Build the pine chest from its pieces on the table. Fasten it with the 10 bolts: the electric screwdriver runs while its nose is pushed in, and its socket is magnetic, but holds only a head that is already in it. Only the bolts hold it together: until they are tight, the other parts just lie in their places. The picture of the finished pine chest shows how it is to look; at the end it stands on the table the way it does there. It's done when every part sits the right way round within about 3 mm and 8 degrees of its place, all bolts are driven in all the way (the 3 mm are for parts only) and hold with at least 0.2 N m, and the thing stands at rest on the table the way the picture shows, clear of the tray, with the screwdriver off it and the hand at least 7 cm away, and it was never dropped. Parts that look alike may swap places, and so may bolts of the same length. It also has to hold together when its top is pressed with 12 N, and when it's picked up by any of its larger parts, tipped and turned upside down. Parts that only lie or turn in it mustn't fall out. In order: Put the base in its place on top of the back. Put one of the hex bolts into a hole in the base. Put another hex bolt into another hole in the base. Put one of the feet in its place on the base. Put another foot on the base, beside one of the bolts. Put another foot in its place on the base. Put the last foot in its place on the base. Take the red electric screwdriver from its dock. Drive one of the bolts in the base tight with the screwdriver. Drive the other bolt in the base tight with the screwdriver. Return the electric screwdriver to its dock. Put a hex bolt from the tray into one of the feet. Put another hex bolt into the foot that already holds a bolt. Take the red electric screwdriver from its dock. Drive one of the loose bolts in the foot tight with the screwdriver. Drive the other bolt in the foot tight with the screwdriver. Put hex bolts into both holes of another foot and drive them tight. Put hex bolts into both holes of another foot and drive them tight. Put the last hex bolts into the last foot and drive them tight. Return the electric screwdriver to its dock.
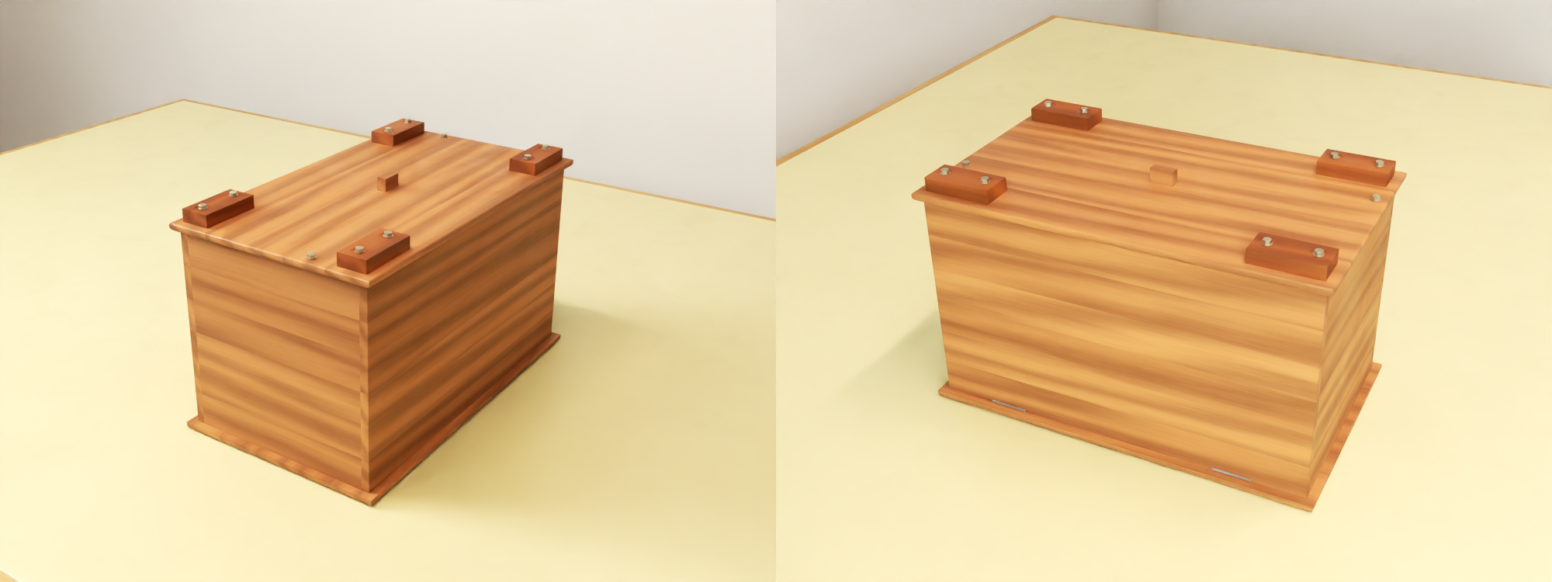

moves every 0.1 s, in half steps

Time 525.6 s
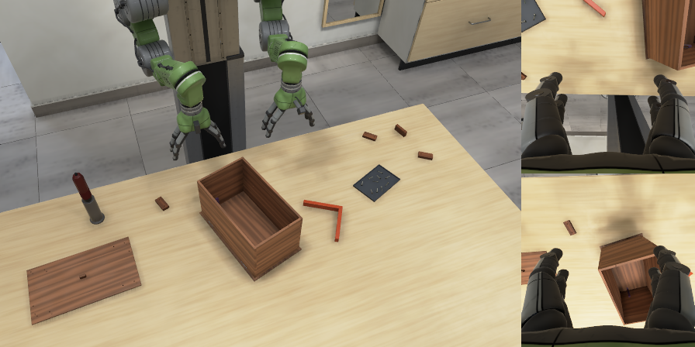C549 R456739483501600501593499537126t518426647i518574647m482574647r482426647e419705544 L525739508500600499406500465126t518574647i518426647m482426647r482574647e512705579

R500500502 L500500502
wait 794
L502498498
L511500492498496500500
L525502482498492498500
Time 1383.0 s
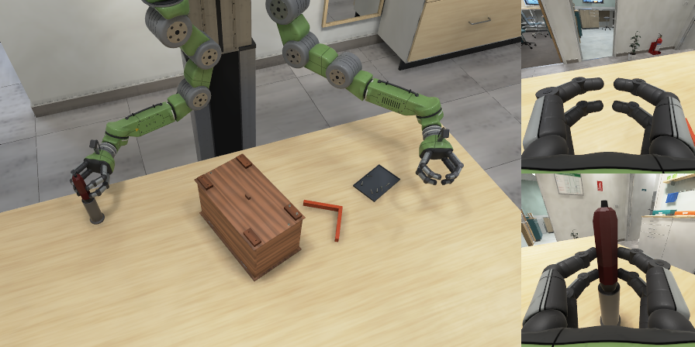C549 R368765459482500402402501518023t519480645i518518645m482519645r482480645e441757566 L636748459501525403400501499012t518514630i518487630m482486630r482514631e572726562

hold
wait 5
Re500512500
Le500500500
hold
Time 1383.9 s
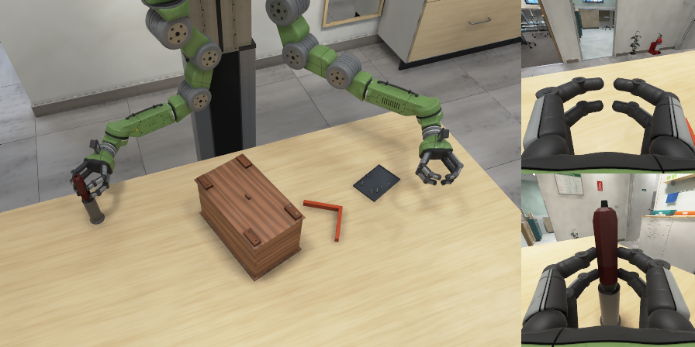C549 R368765459482500402402501518023t519480645i518518645m482519645r482481645e442758566 L636748459501525403400501499012t518514630i518487630m482486630r482514631e571727562

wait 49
Rt499523490
hold
hold
Rt500523490
hold
hold
hold
hold
hold
hold
hold
hold
hold
hold
hold
hold
hold
hold
hold
hold
hold
hold
hold
hold
hold
hold
hold
hold
hold
hold
hold
Ri499467483m499466482r499534483
Ri499467483m499466482r499534483
Ri499467483m499466482r499534483
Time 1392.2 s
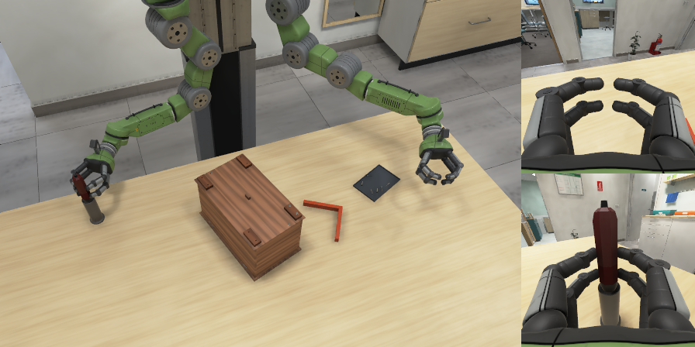C549 R368765459482499402402501518023t519480645i518518645m482519645r482480645e442758566 L636748459501525403400501499012t518514630i518487630m482486630r482514631e571726562

Ri499467483m499466482r499534483
Ri499467483m499466482r499534483
Ri499467483m499466482r499534483
Ri499467483m499466482r499534483
Ri499467483m499466482r499534483
Ri499467483m499466482r499534483
Ri499467483m499466482r499534483
Ri499467483m499466482r499534483
Ri499467483m499466482r499534483
Ri499467483m499466482r499534483
Ri499467483m499466482r499534483
Ri499467483m499466482r499534483
Ri499467483m499466483r499534483
Ri499467483m499466483r499534483
Ri499467483m499466482r499534483
Ri499467483m499466482r499534483
Ri499467483m499466482r499534483
Ri499467483m499466483r499534483
Ri499467483m499466483r499534483
Ri499467483m499466482r499534483
Ri499467483m499466482r499534483
Ri499467483m499466482r499534483
Ri499467483m499466483r499534483
Ri499467483m499466483r499534483
Ri499467483m499466482r499534483
Ri499467483m499466482r499534483
Ri499467483m499466482r499534483
Ri499467483m499466483r499534483
Ri499467483m499466483r499534483
Ri499467483m499466482r499534483
Ri499467483m499466482r499534483
Ri499467483m499466482r499534483
Ri499467483m499466483r499534483
Ri499467483m499466483r499534483
Ri499467483m499466482r499534483
Ri499467483m499466482r499534483
Ri499467483m499466483r499534483
Ri499467483m499466483r499534483
Ri498467483m498466482r498534483
Ri498467483m498466482r498534483
Ri498467483m498466483r498534483
Rt501523490i498467483m498466483r498534483
Ri498467483m498466483r498534483
Rt500523490i498467483m498466482r498534483
Ri498467483m498466482r498534483
Ri498467483m498466483r498534483
Ri498467483m498466483r498534483
Ri498467483m498466483r498534483
Ri498467483m498466482r498534483
Ri498467483m498466482r498534483
Ri498467483m498466483r498534483
Ri498467483m498466483r498534483
Ri498467483m498466483r498534483
Ri498467483m498466483r498534483
Ri498467483m498466482r498534483
Ri498467483m498466482r498534483
Ri498467483m498466483r498534483
Ri498467483m498466483r498534483
Ri498467483m498466483r498534483
Ri498467483m498466483r498534483
Ri498467483m498466483r498534483
Ri498467483m498466483r498534483
Ri498467483m498466483r498534483
Ri498467483m498466483r498534483
Ri498467483m498466482r498534483
Ri498467483m498466482r498534483
Ri498467483m498466483r498534483
Ri498467483m498466483r498534483
Ri498467483m498466483r498534483
Ri498467483m498466483r498534483
Ri498467483m498466483r498534483
Ri498467483m498466483r498534483
Ri498467483m498466483r498534483
Ri498467483m498466483r498534483
Ri498467483m498466483r498534483
Ri498467483m498466483r498534483
Ri498467483m498466483r498534483
Ri498467483m498466483r498534483
Ri498467483m498466483r498534483
Ri498467483m498466483r498534483
Ri498467483m498466483r498534483
Ri498467483m498466483r498534483
Ri498467483m498466483r498534483
Ri498467483m498466483r498534483
Ri498467483m498466483r498534483
Ri498467483m498466483r498534483
Ri498467483m498466483r498534483
Ri498467483m498466483r498534483
Ri498467483m498466483r498534483
Ri498467483m498466483r498534483
Ri498467483m498466483r498534483
Ri498467483m498466483r498534483
Ri498467483m498466483r498534483
Ri498467483m498466483r498534483
Ri498467483m498466483r498534483
Ri498467483m498466483r498534483
Ri498467483m498466483r498534483
Ri498467483m498466483r498534483
Ri498467483m498466483r498534483
Ri498467483m498466483r498534483
Ri498467483m498466483r498534483
Ri498467483m498466483r498534483
Ri498467483m498466483r498534483
Ri498467483m498466483r498534483
Ri498467483m498466483r498534483
Ri498467483m498466483r498534483
Ri498467483m498466483r498534483
Ri498467483m498466483r498534483
Ri498467483m498466483r498534483
Ri498467483m498466483r498534483
Ri498467483m498466482r498534482
Ri498467483m498466482r498534482
Ri498467483m498466483r498534483
Ri498467483m498466483r498534483
Ri498467483m498466483r498534483
Ri498467483m498466483r498534483
Ri498467483m498466482r498534482
Ri498467483m498466482r498534482
Ri498467483m498466483r498534483
Ri498467483m498466483r498534483
Ri498467483m498466483r498534483
Ri498467483m498466483r498534483
Ri498467483m498466482r498534482
Ri498467483m498466482r498534482
Ri498467483m498466483r498534483
Ri498467483m498466483r498534483
Ri498467483m498466483r498534483
Ri498467483m498466482r498534482
Ri498467483m498466482r498534482
Ri498467483m498466483r498534483
Ri498467483m498466483r498534483
Ri498467483m498466483r498534483
Ri498467483m498466482r498534482
Ri498467483m498466482r498534482
Ri498467483m498466483r498534483
Ri498467483m498466483r498534483
Ri498467483m498466483r498534483
Ri498467483m498466482r498534482
Ri498467483m498466482r498534482
Ri498467483m498466483r498534483
Ri498467483m498466483r498534483
Ri498467483m498466483r498534483
Ri498467483m498466482r498534482
Ri498467483m498466482r498534482
Ri498467483m498466483r498534483
Ri498467483m498466483r498534483
Ri498467483m498466483r498534483
Ri498467483m498466482r498534482
Ri498467483m498466482r498534482
Ri498467483m498466483r498534483
Ri498467483m498466483r498534483
Ri498467483m498466483r498534483
Ri498467483m498466482r498534482
Ri498467483m498466482r498534482
Ri498467483m498466483r498534483
Ri498467483m498466483r498534483
Ri498467483m498466483r498534483
Ri498467483m498466482r498534482
Ri498467483m498466482r498534482
Ri498467483m498466483r498534483
Ri498467483m498466483r498534483
Ri498467483m498466483r498534483
Ri498467483m498466482r498534482
R498494502i498467483m498466482r498534482
R498486502i498467483m498466483r498534483
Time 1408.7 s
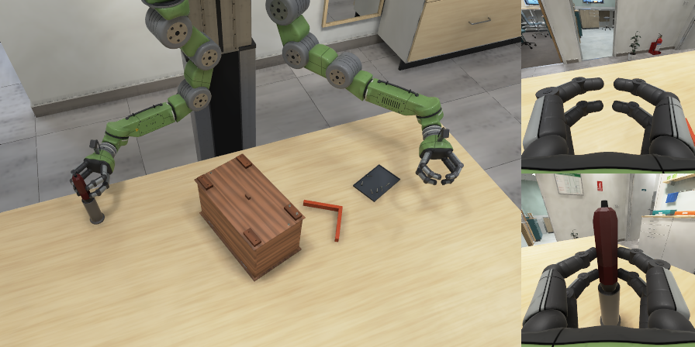C549 R368765459482500402402501518023t519480645i518518645m482519645r482480645e442758567 L636748459501525403400501499012t518514630i518487630m482486630r482514631e572726562

R498470502i498467483m498466483r498534483
R498456502i498467483m498466483r498534483
R498444502i498467483m498466483r498534483
R498438502i498467483m498466483r498534483
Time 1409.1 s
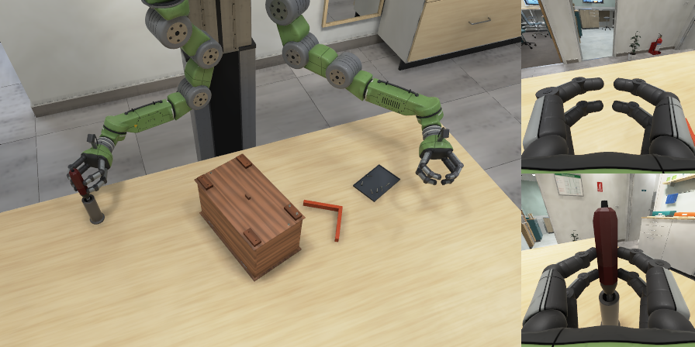C549 R368758459482500402402501518023t519480645i518518645m482519645r482480645e442756567 L636748459501525403400501499012t518514630i518487630m482486630r482514631e572726562

R498434502i498467483m498466483r498534483
R500436502i498467483m498466483r498534483
R500438500i498467483m498466483r498534483
R500440500i498467483m498466483r498534483
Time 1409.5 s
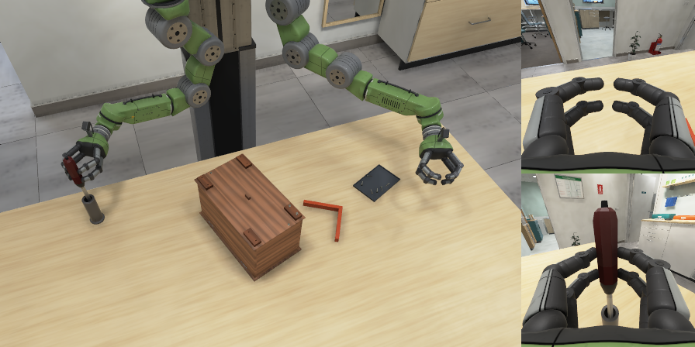C549 R368744459482500402402501518023t519480645i518518645m482519645r482480645e441753566 L636748459501525403400501499012t518514630i518487630m482486630r482514631e572726562

R505440495498496502500i498467483m498466483r498534483
R514440486498490502500i498467483m498466483r498534483
R524446465498482500500i498467483m498466483r498534483
R533454447500476500500i498467483m498466483r498534483
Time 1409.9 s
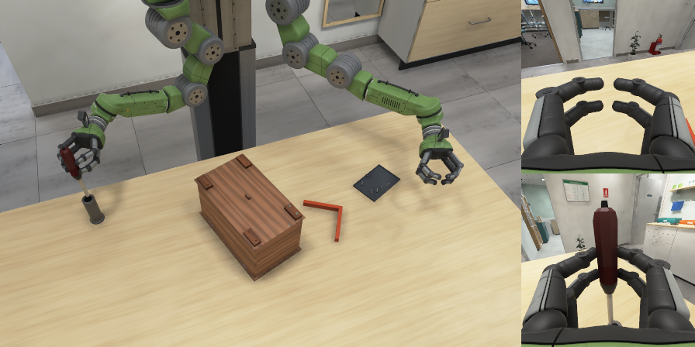C549 R371733455488499401401500512023t519480645i518518645m482519645r482480645e438752564 L636748459501525403400501499012t518514630i518487630m482486630r482514631e572726562

R540462428500474500500i498467483m498466483r498534483
R544470416498474498500i498467483m498466483r498534483
R547474410498478498500i498467483m498466483r498534483
R549478409498480500500i498467483m498466483r498534483
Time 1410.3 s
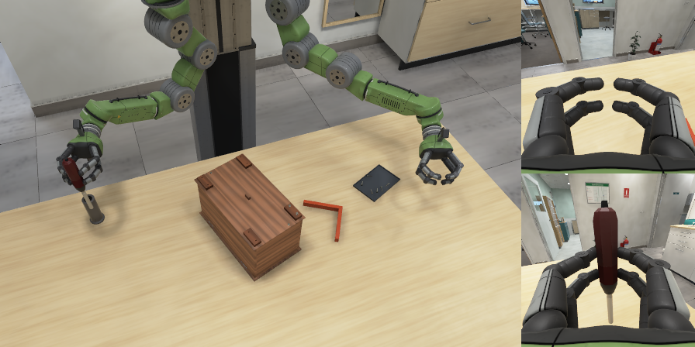C549 R379727440504498400400501496023t519480645i518518645m482519645r482480645e427751555 L636748459501525403400501499012t518514630i518487630m482486630r482514631e572726562

R551482409498484500500i498467483m498466483r498534483
R554484407500486500500i498467483m498466483r498534483
R559484410500488500500i498467483m498466483r498534483
R565482415500488500500i498467483m498466483r498534483
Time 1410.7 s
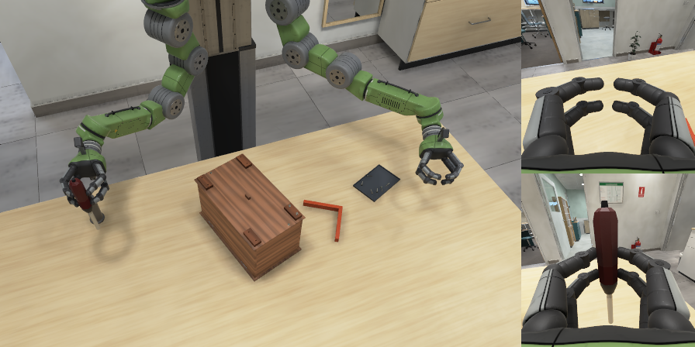C549 R392723418517498401401501483022t519480645i518518645m482519645r482480645e421748542 L636748459501525403400501499012t518514630i518487630m482486630r482514631e571726562

R571486425500490500500i498467483m498466483r498534483
R576488431498490500500i498467483m498466483r498534483
R584490443498490500500i498467483m498466483r498534483
R593486454500490500500i498467483m498466483r498534483
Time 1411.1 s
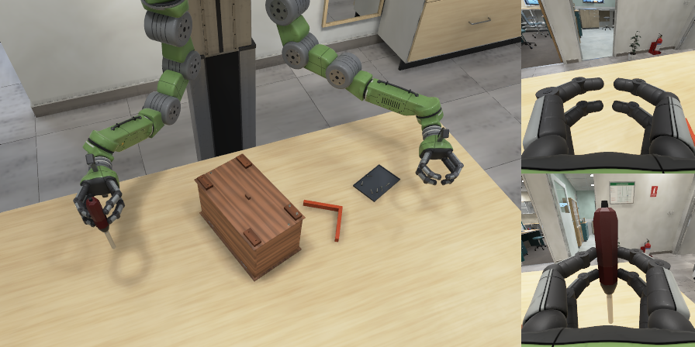C549 R408721403524497403403501476022t519480645i518518645m482519645r482480645e420746532 L636748459501525403400501499012t518514630i518487630m482486630r482514631e571726562

R599486467500492500500i498467483m498466483r498534483
R603486476500492500500i498467483m498466483r498534483
R608488485498490500500i498467483m498466483r498534483
R607488493498490500500i498467483m498466483r498534483
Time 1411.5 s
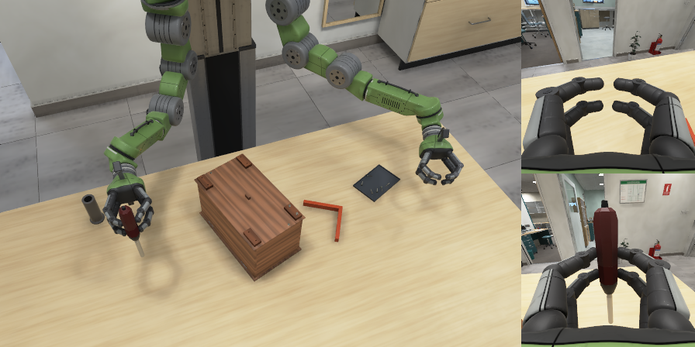C549 R430718396531497405405501469022t519480645i518518645m482519645r482480645e425744529 L636748459501525403400501499012t518514630i518487630m482486630r482514631e571726562

R606492499500490500500i498467483m498466483r498534483
R605492505500490498500i498467483m498466483r498534483
R606490509500490498500i498467483m498466483r498534483
R606490511500490500500i498467483m498466483r498534483
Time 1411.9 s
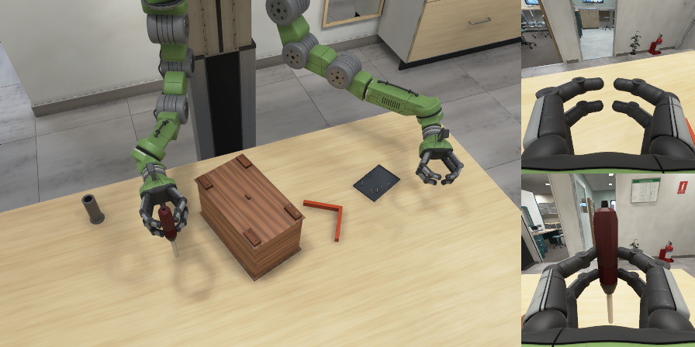C549 R453717396537497407407502463022t519480645i518518645m482519645r482480645e430743529 L636748459501525403400501499012t518514630i518487630m482486630r482514631e571726562

R605488513498488500500i498467483m498466483r498534483
R605488517498488500500i498467483m498466483r498534483
R604486523500488500500i498467483m498466483r498534483
R603486529500488498500i498467483m498466483r498534483
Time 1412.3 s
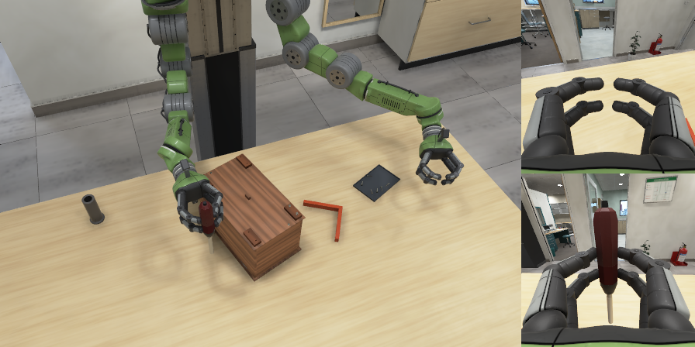C549 R475715399544497410410502456022t519480645i518518645m482519645r482480645e436741528 L636748459501525403400501499012t518514630i518487630m482486630r482514631e571726562

R600486535498486498500i498467483m498466483r498534483
R597488538498486500500i498467483m498466483r498534483
R596486542500484500500i498467483m498466483r498534483
R594486548500484498500i498467483m498466483r498534483
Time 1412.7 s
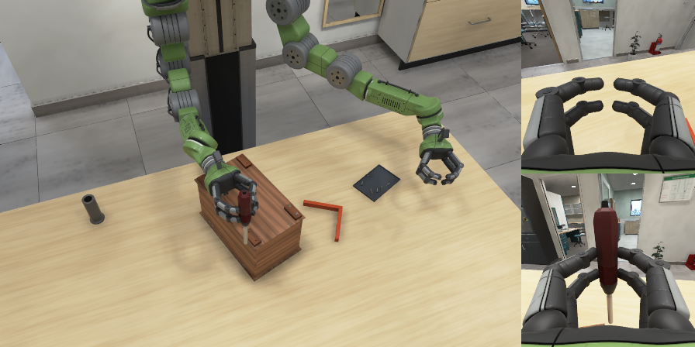C549 R497713407552496415415502447022t519480645i518518645m482519645r482480645e441740530 L636748459501525403400501499012t518514630i518487630m482486630r482514631e571726562

R593484552500482498500i498467483m498466483r498534483
R590486555498480500500i498467483m498466483r498534483
R586488559498476500500i498467483m498466483r498534483
R579490562500472498500i498467483m498466483r498534483
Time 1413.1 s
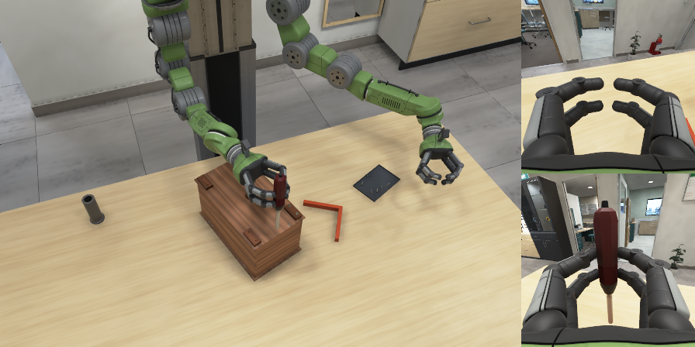C549 R517711418564496423423502436022t519480645i518518645m482519645r482480645e444739531 L636748459501525403400501499012t518514630i518487630m482486630r482514631e571726562

R560494565500472498500i498467483m498466483r498534483
R542496564498474498500i498467483m498466483r498534483
R522498552498480498500i498467483m498466483r498534483
R508498538500488500500i498467483m498466483r498534483
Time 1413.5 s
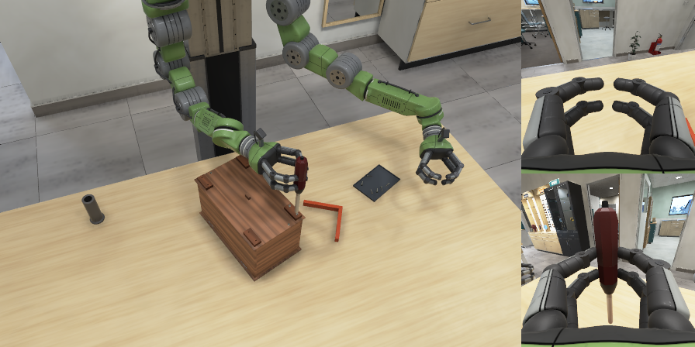C549 R528710430576495435435503424022t519480645i518518645m482519645r482480645e445741534 L636748459501525403400501499012t518514630i518487630m482486630r482514631e571726562

R499500520500494500500i498467483m498466483r498534483
Ri498467483m498466483r498534483
Ri498467483m498466483r498534483
R498496502i498467483m498466483r498534483
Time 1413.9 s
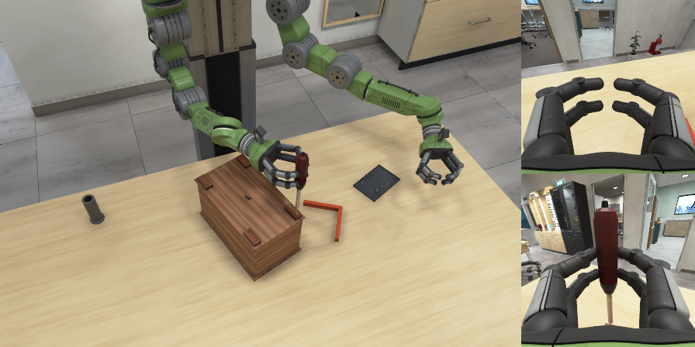C549 R528710433577495437437503422022t519480645i518518645m482519645r482480645e444742535 L636748459501525403400501499012t518514630i518487630m482486630r482514631e571726562

Ri498467483m498466483r498534483
Ri498467483m498466483r498534483
Ri498467483m498466483r498534483
Ri498467483m498466483r498534483
R496498501i498467483m498466483r498534483
Ri498467483m498466483r498534483
Ri498467483m498466483r498534483
Ri498467483m498466483r498534483
Ri498467483m498466483r498534483
Ri498467483m498466483r498534483
Ri498467483m498466483r498534483
Ri498467483m498466483r498534483
Ri498467483m498466483r498534483
Ri498467483m498466483r498534483
Ri498467483m498466483r498534483
Ri498467483m498466483r498534483
Ri498467483m498466483r498534483
Ri498467483m498466483r498534483
Ri498467483m498466483r498534483
Ri498467483m498466483r498534483
Ri498467483m498466483r498534483
Ri498467483m498466483r498534483
Ri498467483m498466483r498534483
Ri498467483m498466483r498534483
Ri498467483m498466483r498534483
Ri498467483m498466483r498534483
Ri498467483m498466483r498534483
Ri498467483m498466483r498534483
Ri498467483m498466483r498534483
Ri498467483m498466483r498534483
Ri498467483m498466483r498534483
Ri498467483m498466483r498534483
Ri498467483m498466483r498534483
Ri498467483m498466483r498534483
Ri498467483m498466483r498534483
Ri498467483m498466483r498534483
Ri498467483m498466483r498534483
Ri498467483m498466483r498534483
Ri498467483m498466483r498534483
Ri498467483m498466483r498534483
Ri498467483m498466483r498534483
Ri498467483m498466483r498534483
Ri498467483m498466483r498534483
Ri498467483m498466483r498534483
Ri498467483m498466483r498534483
Ri498467483m498466483r498534483
Ri498467483m498466483r498534483
Ri498467483m498466483r498534483
Ri498467483m498466483r498534483
Ri498467483m498466483r498534483
Ri498467483m498466483r498534483
Ri498467483m498466483r498534483
Ri498467483m498466483r498534483
Ri498467483m498466483r498534483
Ri498467483m498466483r498534483
Ri498467483m498466483r498534483
Ri498467483m498466483r498534483
Ri498467483m498466483r498534483
Ri498467483m498467483r498534483
Ri498467483m498467483r498534483
Ri498467483m498466483r498534483
Ri498467483m498466483r498534483
Ri498467483m498466483r498534483
Ri498467483m498467483r498534483
R498500502m500466482
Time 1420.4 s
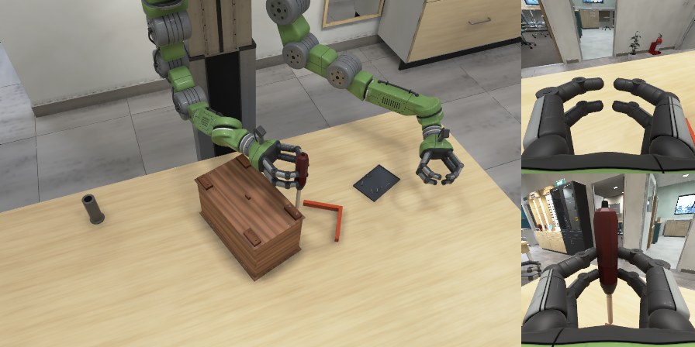C549 R528711433577495437437503422022t519480645i518518645m482519645r482480645e444742535 L636748459501525403400501499012t518514630i518487630m482486630r482514631e571726562

R498506502
R498512502500500498500
R498514502
R498514502
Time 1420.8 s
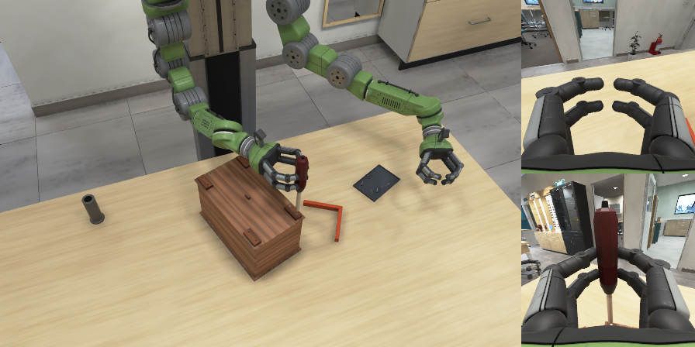C549 R528713433577494437437503422022t519480645i518518645m482519645r482480645e444743536 L636748459501525403400501499012t518514630i518487630m482486630r482514631e571726562

R496514501
R496514501
hold
hold
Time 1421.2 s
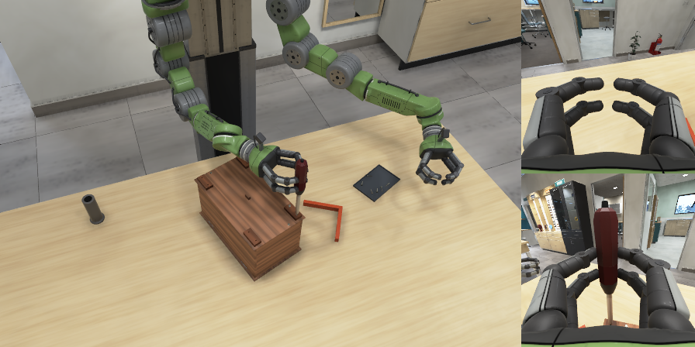C549 R528716432577494437437503422022t519480645i518518645m482519645r482480645e444744536 L636748459501525403400501499012t518514630i518487630m482486630r482514631e571726562

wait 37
R498498502
R498500502
R498502502
hold
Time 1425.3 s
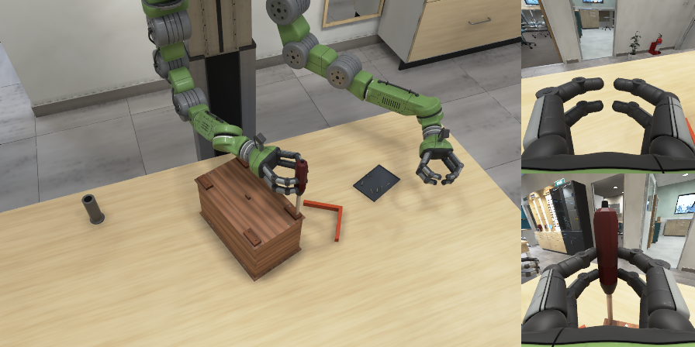C549 R528717432577494437437503422022t519480645i518518645m482519645r482480645e444744536 L636748459501525403400501499012t518514630i518487630m482486630r482514631e571726562

R498500502
hold
hold
hold
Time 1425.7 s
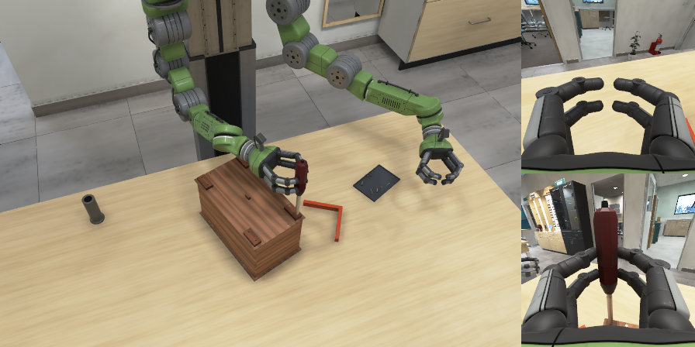C549 R529717432577494437437503422022t519480645i518518645m482519645r482480645e444744536 L636748459501525403400501499012t518514630i518487630m482486630r482514631e571726562

R496502501
hold
hold
hold
hold
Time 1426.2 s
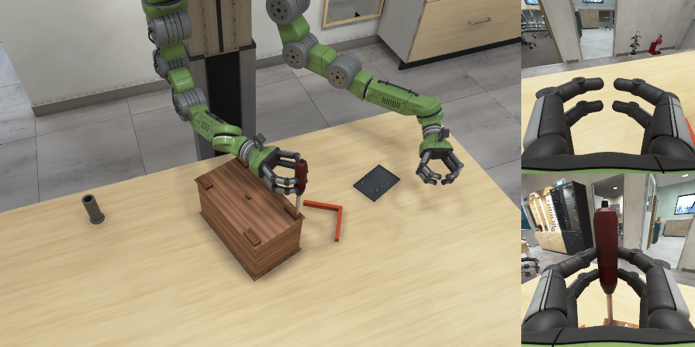C549 R528717432577494437437503422022t519480645i518518645m482519645r482480645e444744536 L636748459501525403400501499012t518514630i518487630m482486630r482514631e571726562

hold
hold
hold
hold
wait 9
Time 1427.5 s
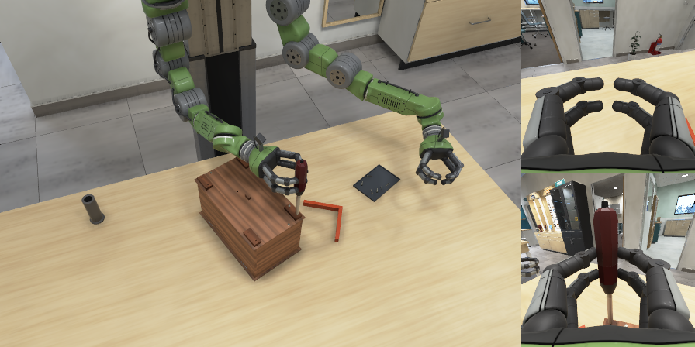C549 R528717432577494437437503422022t519480645i518518645m482519645r482480645e444744536 L636748459501524403400501499012t518514630i518487630m482486630r482514631e571726562

hold
hold
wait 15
R498502502
R498504502
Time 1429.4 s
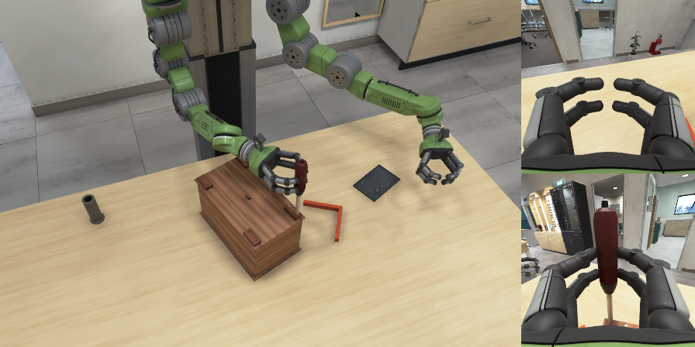C549 R528717432577494437437503422022t519480645i518518645m482519645r482480645e444744536 L636748459501524403400501499012t518514630i518487630m482486630r482514631e571726562

R498508502
R498508502
R498508502
hold
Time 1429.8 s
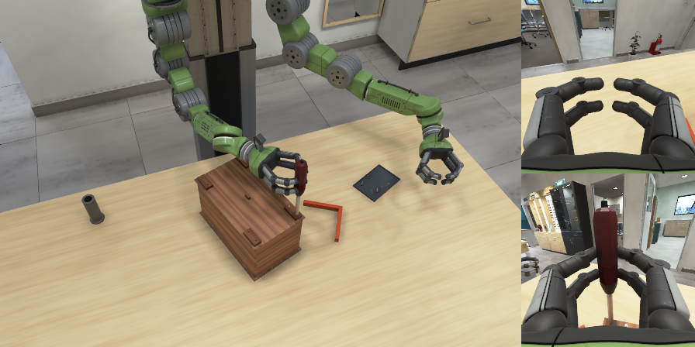C549 R528717433577494437437503422022t519480645i518518645m482519645r482481645e443745536 L636748459501524403400501499012t518514630i518487630m482486630r482514631e571726562

R498508502
hold
R498506502
R498508502
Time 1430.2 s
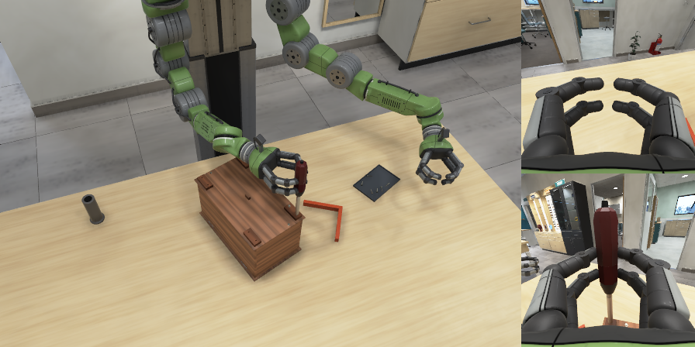C549 R528718433577494437437503422022t519480645i518518645m482519645r482480645e443745536 L636748459501524403400501499012t518514630i518487630m482486630r482514631e571726562

hold
R498508500
R498510500
hold
